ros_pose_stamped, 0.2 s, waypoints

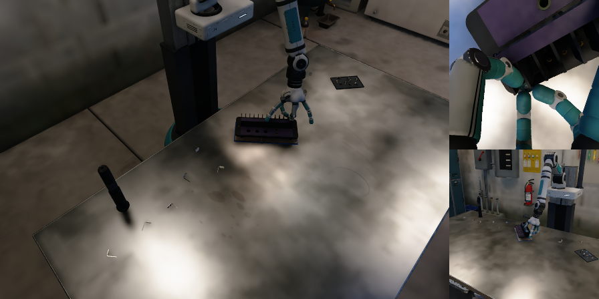R 611 -21 55, 21 -24 -95, -68 66 -32, 17, tips 0 -15 132, 106 -33 134, 10 15 132, -10 13 133, -89 -29 145. Base. Camera 1099 -891 973, -47 45 -76, 70 71 -1
pose: {position: {x: 0.6110, y: -0.0212, z: 0.0546}, orientation: {x: -0.385, y: 0.908, z: -0.156, w: 0.050}}
gripper: {position: 0.0170}
thumb: {thumb_x: 0.0000, thumb_y: -0.0147, thumb_z: 0.1317}
index: {index_x: 0.1058, index_y: -0.0335, index_z: 0.1342}
middle: {middle_x: 0.0101, middle_y: 0.0150, middle_z: 0.1320}
ring: {ring_x: -0.0101, ring_y: 0.0133, ring_z: 0.1329}
little: {little_x: -0.0890, little_y: -0.0289, little_z: 0.1450}
base: {forward: 0.0000, left: 0.0000, turn_left: 0.000}

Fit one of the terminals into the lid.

pose: {position: {x: 0.6134, y: -0.0202, z: 0.0526}, orientation: {x: -0.387, y: 0.908, z: -0.147, w: 0.060}}
gripper: {position: 0.0020}
thumb: {thumb_x: 0.0000, thumb_y: -0.0119, thumb_z: 0.1302}
index: {index_x: 0.1009, index_y: -0.0324, index_z: 0.1376}
middle: {middle_x: 0.0090, middle_y: 0.0118, middle_z: 0.1302}
ring: {ring_x: -0.0083, ring_y: 0.0119, ring_z: 0.1300}
little: {little_x: -0.0898, little_y: -0.0296, little_z: 0.1446}
base: {forward: 0.0002, left: -0.0001, turn_left: 0.000}
